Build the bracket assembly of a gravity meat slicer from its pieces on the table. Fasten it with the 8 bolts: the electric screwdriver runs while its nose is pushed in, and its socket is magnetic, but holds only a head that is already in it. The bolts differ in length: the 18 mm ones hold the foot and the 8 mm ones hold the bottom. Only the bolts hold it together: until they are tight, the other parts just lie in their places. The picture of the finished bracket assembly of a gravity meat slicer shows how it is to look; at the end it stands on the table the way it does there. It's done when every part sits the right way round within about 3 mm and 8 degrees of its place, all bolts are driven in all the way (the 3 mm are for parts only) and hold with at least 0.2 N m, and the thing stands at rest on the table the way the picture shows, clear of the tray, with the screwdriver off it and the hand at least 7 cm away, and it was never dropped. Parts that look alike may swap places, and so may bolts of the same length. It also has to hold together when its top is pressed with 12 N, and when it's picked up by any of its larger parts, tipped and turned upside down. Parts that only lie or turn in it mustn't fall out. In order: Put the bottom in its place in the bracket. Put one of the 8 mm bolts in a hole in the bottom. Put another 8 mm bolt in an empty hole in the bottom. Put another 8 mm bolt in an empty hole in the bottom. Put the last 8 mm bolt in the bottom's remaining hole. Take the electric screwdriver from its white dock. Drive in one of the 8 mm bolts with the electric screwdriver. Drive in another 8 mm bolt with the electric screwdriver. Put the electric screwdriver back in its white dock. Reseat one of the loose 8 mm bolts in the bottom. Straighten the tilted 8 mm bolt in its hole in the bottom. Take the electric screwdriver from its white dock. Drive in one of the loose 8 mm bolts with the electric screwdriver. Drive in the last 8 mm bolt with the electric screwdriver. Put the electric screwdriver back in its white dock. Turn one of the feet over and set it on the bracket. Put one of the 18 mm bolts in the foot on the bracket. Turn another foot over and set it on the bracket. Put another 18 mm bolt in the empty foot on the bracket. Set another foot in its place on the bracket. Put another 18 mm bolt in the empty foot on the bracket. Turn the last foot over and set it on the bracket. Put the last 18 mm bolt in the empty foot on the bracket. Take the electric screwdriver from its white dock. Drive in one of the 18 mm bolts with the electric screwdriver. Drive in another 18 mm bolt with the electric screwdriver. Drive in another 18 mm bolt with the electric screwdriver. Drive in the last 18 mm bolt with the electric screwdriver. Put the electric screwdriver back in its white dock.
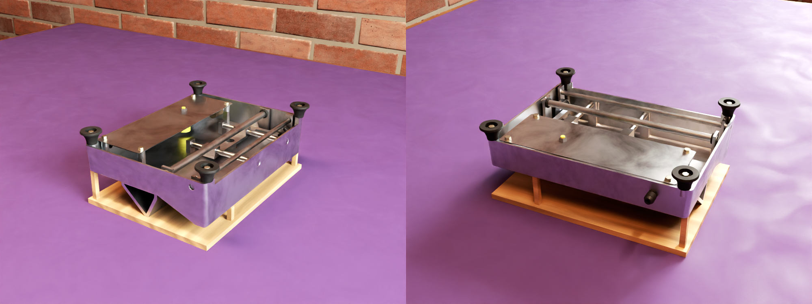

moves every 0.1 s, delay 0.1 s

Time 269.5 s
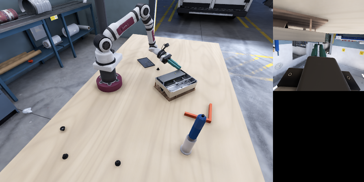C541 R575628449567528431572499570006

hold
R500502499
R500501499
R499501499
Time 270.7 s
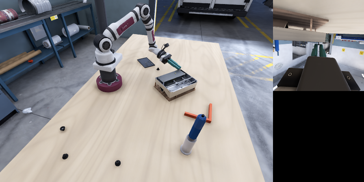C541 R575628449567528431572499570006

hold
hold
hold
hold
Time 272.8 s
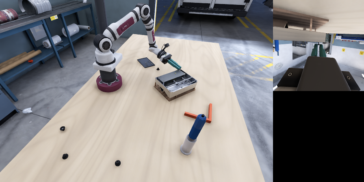C541 R576628449567528431572499570006

hold
hold
hold
hold
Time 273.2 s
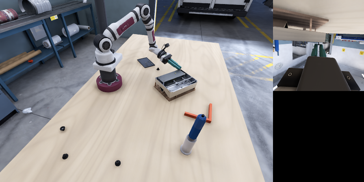C541 R576628449567528431572499570006

hold
hold
hold
hold
hold
hold
hold
R500500501
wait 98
R498499501
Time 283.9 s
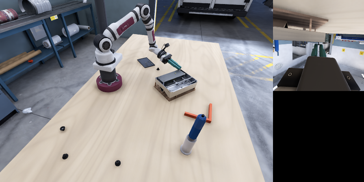C541 R576628449567528431572499570006

R498499502
R499499502
hold
hold
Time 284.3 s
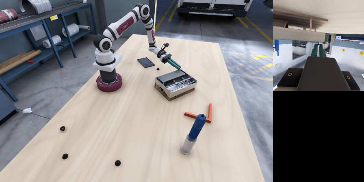C541 R575627450567528431572499570006

hold
hold
hold
hold
hold
hold
hold
hold
hold
hold
hold
hold
hold
hold
R499500500
R499500499
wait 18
R500501500
R500502500
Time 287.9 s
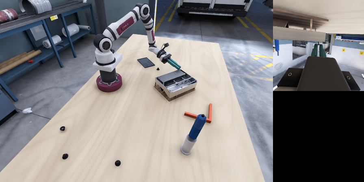C541 R575627449567528431572499570006

R500502500
R500502500
hold
hold
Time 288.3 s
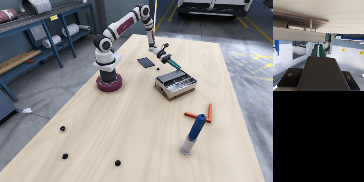C541 R575628449567527431572499570006

R500501500
hold
hold
hold
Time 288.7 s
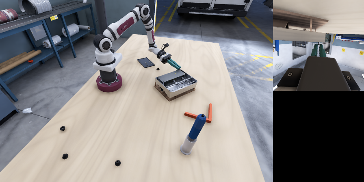C541 R575628449567528432571499570006

hold
hold
R500501500
hold
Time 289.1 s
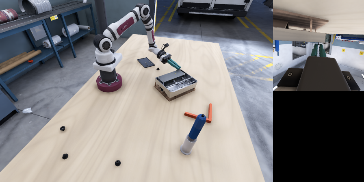C541 R575628449567528431572499570006

R500501500
R500501501
hold
R500501501
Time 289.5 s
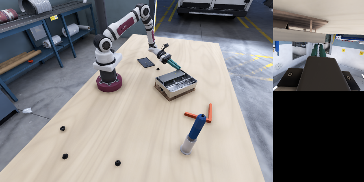C541 R575629449567528431572499570006

hold
R500501500
hold
R500501500
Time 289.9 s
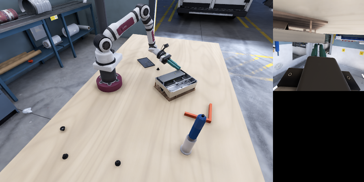C541 R575629450567528431572499570006

R499501500
hold
hold
hold
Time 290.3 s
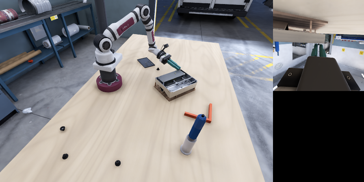C541 R575629450568528432571499570006

hold
hold
R500501500
hold
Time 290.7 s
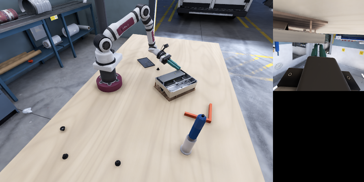C541 R575629450567528432571499570006

hold
hold
hold
hold
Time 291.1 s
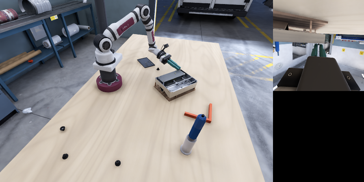C541 R575629450567528431572499570006

hold
hold
hold
hold
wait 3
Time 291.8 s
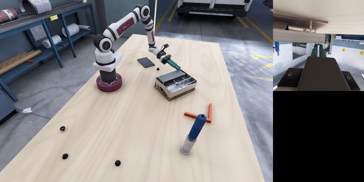C541 R575629450567528431572499570006

hold
hold
R500501499
hold
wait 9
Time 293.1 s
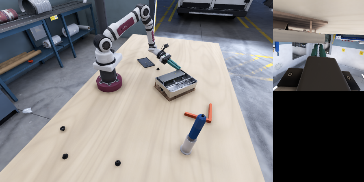C541 R575629450567528432571499570006

hold
hold
hold
R499501500
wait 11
R500502500
R500501500
hold
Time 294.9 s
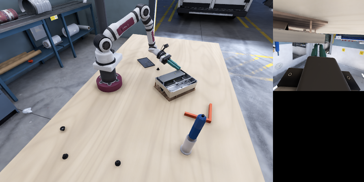C541 R575629450567527431572499570006

hold
hold
hold
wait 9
R501500500500500501514
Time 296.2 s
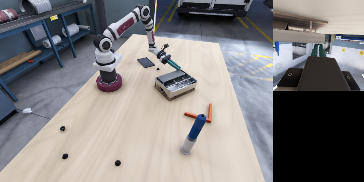C541 R575629450567528431572499570006

R501500500500500501505
hold
R500500500500500500494
hold
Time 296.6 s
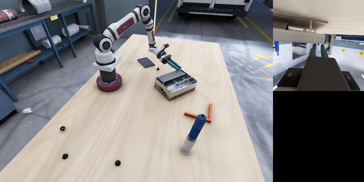C541 R575629450567528431572500570011

hold
R500500500500500500497
hold
hold
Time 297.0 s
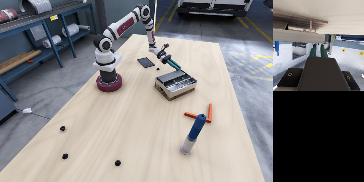C541 R575629450567528431572500570014

hold
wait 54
R500499500
R500498500
R499496500
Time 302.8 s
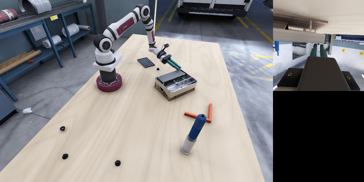C541 R575629450567528431572500570011

R499493500
R499489499
R500485499500500500540
R501479496502502499540
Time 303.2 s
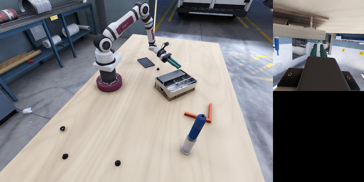C541 R575624450567528432571500570011

R502473492503505499540
R503475486506509498540
R505483479509513496531
R505489474510515496500
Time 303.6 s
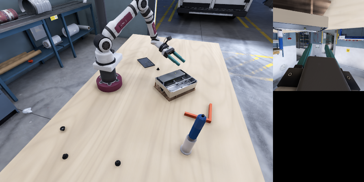C541 R576615445561532428577493563053

R504491473511516496500
R503492473511516495500
R503492473511516494500
R503493473510516495500
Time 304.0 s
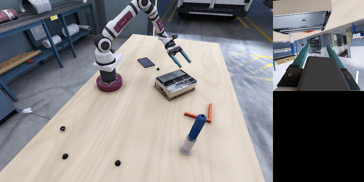C541 R578611432544542421590477538062

R503493472510516495500
R502494472510516494500
R501494473510516494500
R500493473510516494500
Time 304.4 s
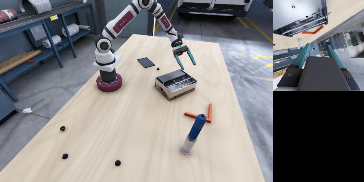C541 R579609422531550419593468516062

R499492473510516493500
R499492473510516493500
R499492473510516493500
R497492473509516493500
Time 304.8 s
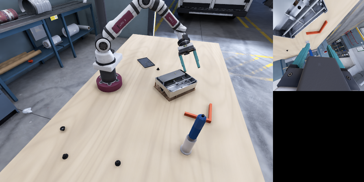C541 R578606411517560422590459488062

R496493473509516493500
R495493473509516492500
R494493472509516492500
R494494472509516492500
